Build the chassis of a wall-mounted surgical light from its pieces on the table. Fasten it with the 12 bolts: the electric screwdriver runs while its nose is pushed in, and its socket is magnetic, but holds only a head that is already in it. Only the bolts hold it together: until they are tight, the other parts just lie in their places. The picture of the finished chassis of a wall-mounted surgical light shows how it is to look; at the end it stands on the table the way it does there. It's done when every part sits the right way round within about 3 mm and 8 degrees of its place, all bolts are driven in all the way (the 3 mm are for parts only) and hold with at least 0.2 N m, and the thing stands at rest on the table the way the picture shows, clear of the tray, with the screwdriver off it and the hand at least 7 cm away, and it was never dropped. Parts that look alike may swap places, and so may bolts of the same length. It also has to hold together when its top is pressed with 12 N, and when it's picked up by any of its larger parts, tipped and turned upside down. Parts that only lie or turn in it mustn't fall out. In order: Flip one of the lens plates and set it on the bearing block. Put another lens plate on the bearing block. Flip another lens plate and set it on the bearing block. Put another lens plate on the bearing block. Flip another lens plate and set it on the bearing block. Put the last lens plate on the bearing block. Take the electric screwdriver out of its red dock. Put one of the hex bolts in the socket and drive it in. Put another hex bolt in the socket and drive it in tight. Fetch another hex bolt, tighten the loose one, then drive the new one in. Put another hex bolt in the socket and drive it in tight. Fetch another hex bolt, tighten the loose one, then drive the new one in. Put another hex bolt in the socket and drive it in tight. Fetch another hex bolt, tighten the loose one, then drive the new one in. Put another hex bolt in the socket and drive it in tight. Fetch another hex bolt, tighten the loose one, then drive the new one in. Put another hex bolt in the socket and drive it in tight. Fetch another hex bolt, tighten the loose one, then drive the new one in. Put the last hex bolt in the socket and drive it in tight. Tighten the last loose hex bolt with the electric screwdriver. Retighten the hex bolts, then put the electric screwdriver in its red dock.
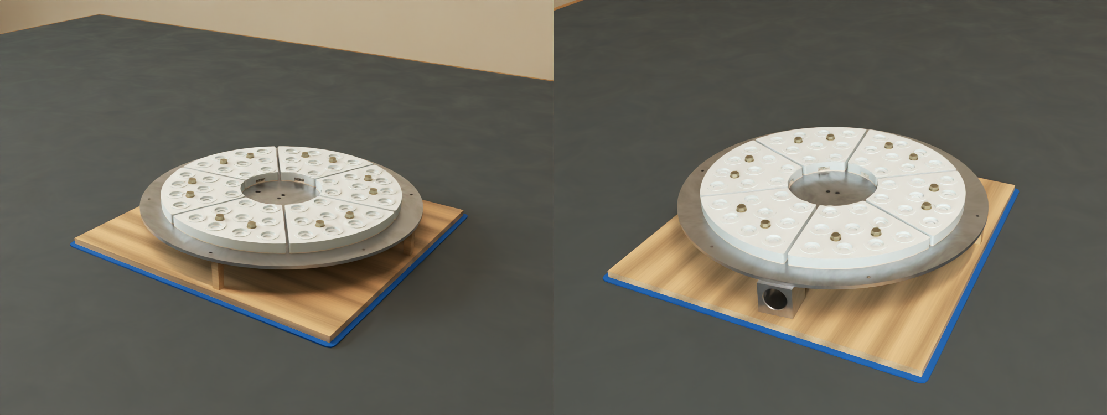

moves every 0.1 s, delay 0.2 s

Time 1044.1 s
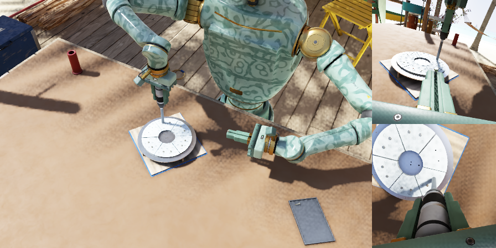C549 R477705458501600500414501551033e439641520 L534713427408508539539501592002e653694425

hold
hold
hold
hold
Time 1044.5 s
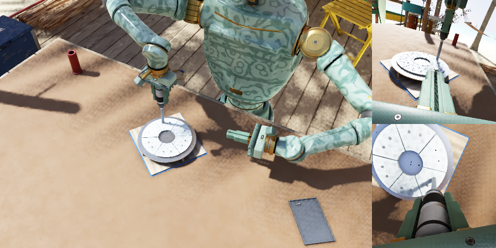C549 R477705458500600500414500551033e439641520 L534713427408508539539501592002e653694425

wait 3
R500503501
R500501501
R500498501
R500493501
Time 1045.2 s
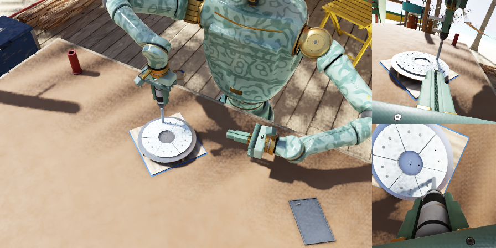C549 R477705458501600500414501551033e438641520 L534713427408508539539501592002e653694425

R500488501
R500482501
R503479500
R507475496
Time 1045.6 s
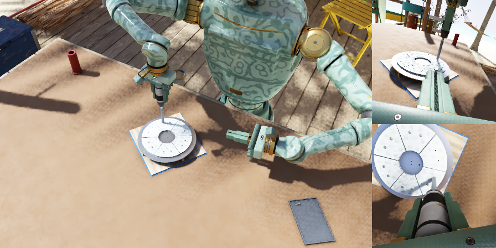C549 R477702458501600500414501551033e439640521 L534714427408508539539501592002e653694425

R512472492
R520470487
R528470483
R536474479
